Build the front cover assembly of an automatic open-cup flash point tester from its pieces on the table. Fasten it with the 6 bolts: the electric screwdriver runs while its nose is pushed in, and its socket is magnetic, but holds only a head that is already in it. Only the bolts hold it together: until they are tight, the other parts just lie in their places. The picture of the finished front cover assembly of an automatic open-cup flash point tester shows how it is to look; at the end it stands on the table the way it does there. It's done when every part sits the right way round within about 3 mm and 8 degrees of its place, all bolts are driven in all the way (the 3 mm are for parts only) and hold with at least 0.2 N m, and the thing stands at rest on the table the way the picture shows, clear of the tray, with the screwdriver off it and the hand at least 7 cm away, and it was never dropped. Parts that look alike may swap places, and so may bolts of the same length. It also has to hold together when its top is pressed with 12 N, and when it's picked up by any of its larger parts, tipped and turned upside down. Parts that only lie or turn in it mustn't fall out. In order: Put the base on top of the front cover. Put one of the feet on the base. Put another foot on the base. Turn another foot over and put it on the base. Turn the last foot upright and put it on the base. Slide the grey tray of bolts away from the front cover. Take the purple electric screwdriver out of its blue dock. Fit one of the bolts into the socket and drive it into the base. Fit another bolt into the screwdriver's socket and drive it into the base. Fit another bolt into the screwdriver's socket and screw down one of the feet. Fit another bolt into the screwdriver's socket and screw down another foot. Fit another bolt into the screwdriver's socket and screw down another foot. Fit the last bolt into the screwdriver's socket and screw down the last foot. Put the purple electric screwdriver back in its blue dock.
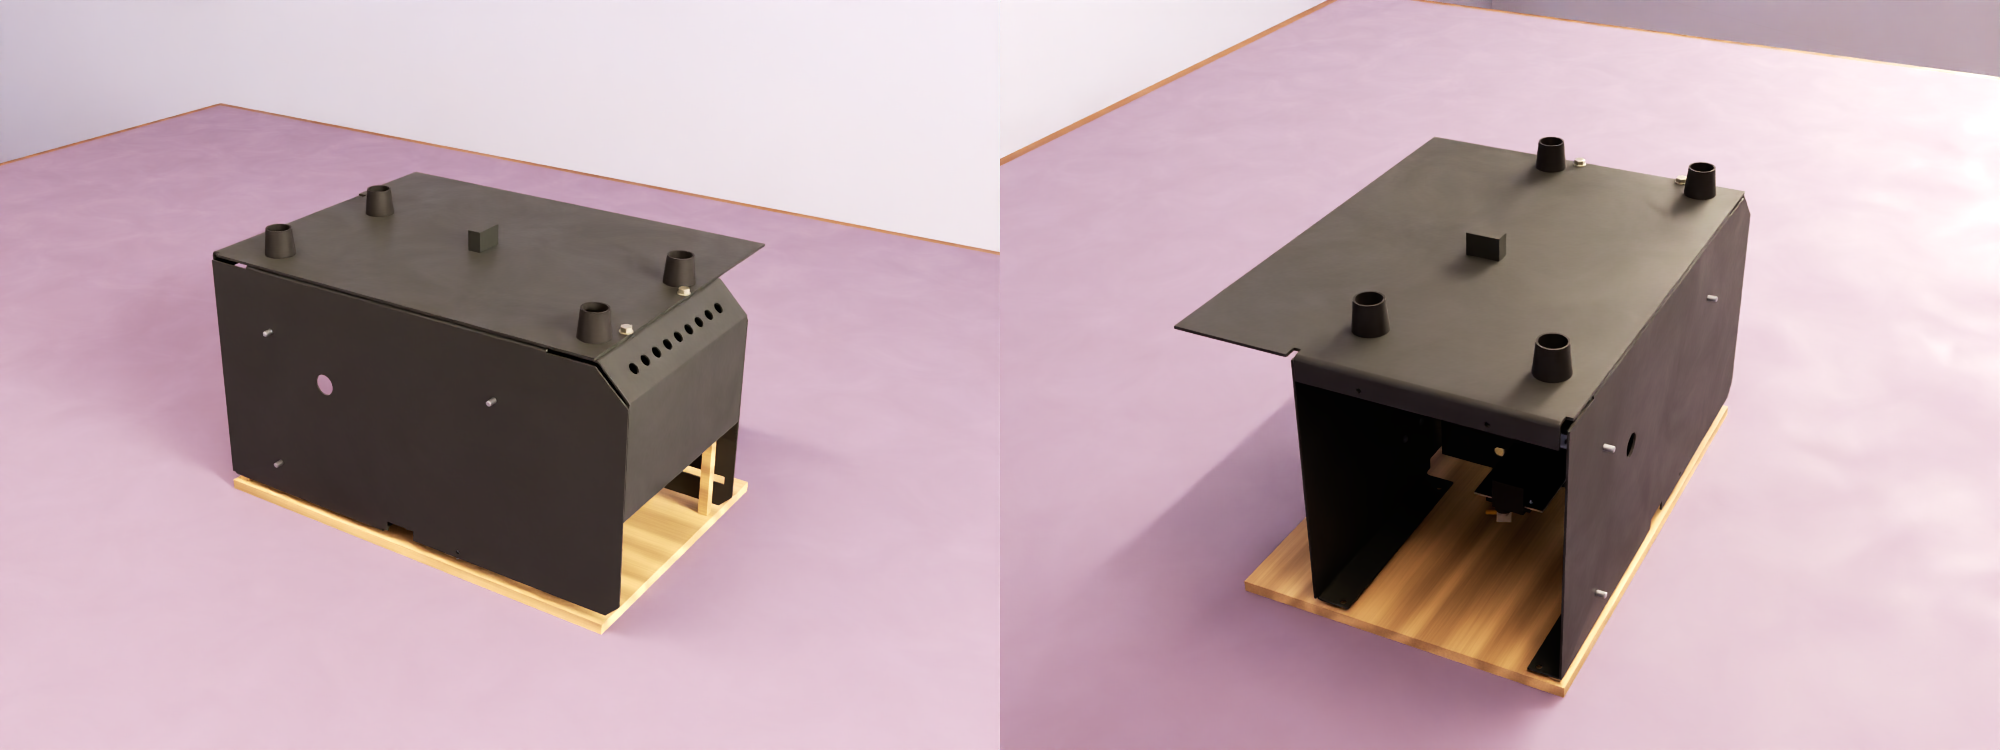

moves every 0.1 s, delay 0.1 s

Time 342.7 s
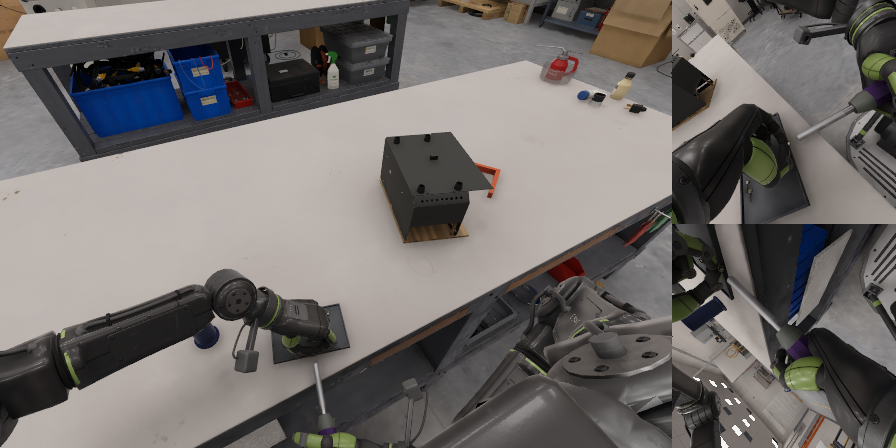C546 R481642269408461492460589521000t535564603i520539567m506537568r491532565l477533565e587602303 L487650310506599489402504479000t519459606i520446607m506455564r490457557l478458552e404586267 E474546

Lt500495498
Ll500500499
Lm500500499
Rl501505481
hold
hold
Rl501505480
Rm500508489l501505481
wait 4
Rl500505480
Rl500505481
hold
R499499501
R498499504
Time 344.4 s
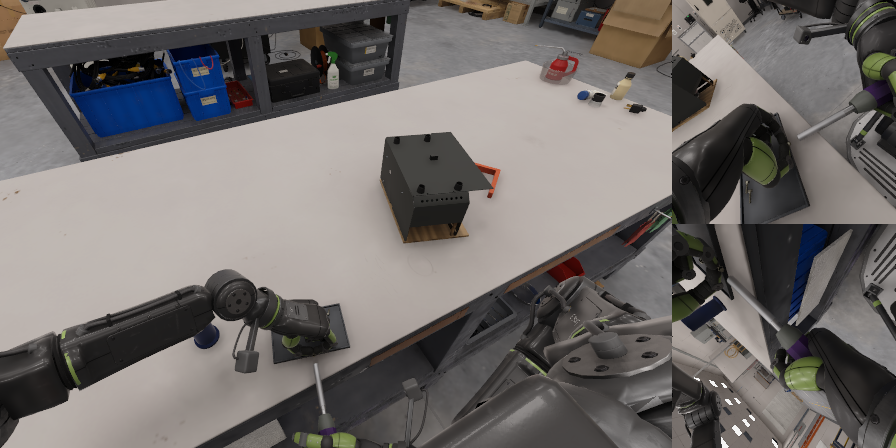C546 R481642269408461492460589521000t535564603i520539567m505537568r491532565l477533565e587602303 L488651310506599489402504478000t519459606i520446607m506455563r490457556l478458551e404586267 E474546

R498499506
R498499506
R499499504l501505481
R499499502
R499499501
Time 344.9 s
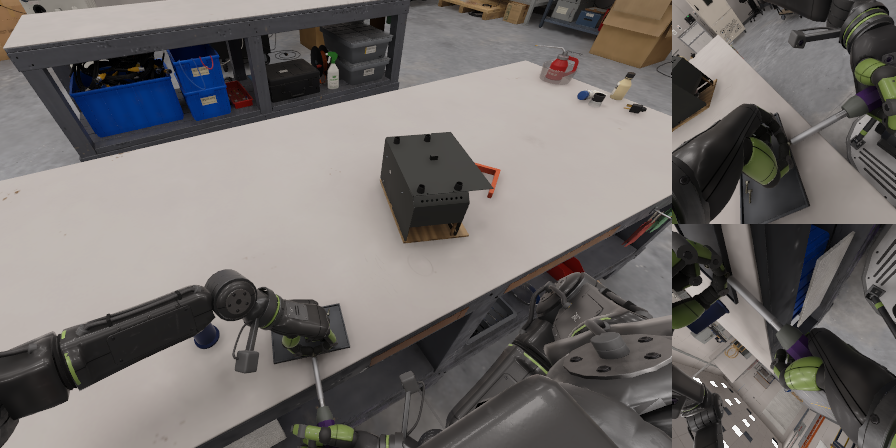C546 R481642271408461492460589521000t535564603i520539567m505537568r491532565l477533565e587601304 L488651310506599489402504478000t519459606i520446607m506455563r490457556l478458551e404586267 E474546

R499499501i500508492
R499499501
R499499502
R499499503
R498499503
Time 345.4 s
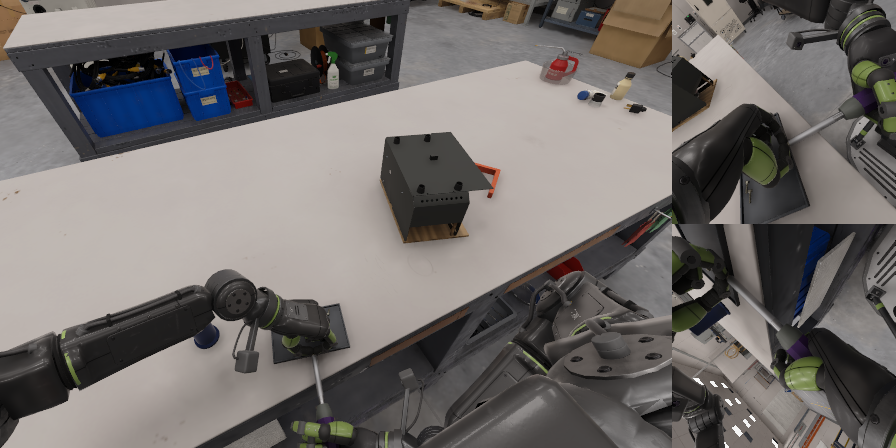C546 R480642273408461492460589521000t534564603i520539567m505537568r491532565l477533565e587601305 L488651310506599489402504479000t518459606i520446607m506455563r490457556l478458551e404586267 E474546

R498499504
R497498507i501508491
R497499506
Li500505497
R498499504 Lt502495498
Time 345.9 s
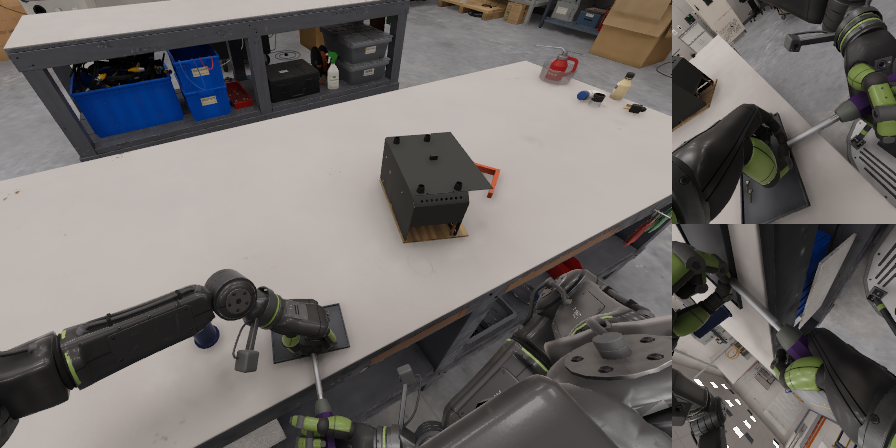C546 R480642275408461493460589521000t534564603i520539567m505537568r491532565l477533565e586601305 L487651311506599489402504478000t518459606i520446607m506455563r490457556l478458551e404586268 E474546

hold
hold
L500502498500500500500t502497499i501504498
R499499502 Lm500500502r500500501l501501501
R500498499 Lr500500502l501501502
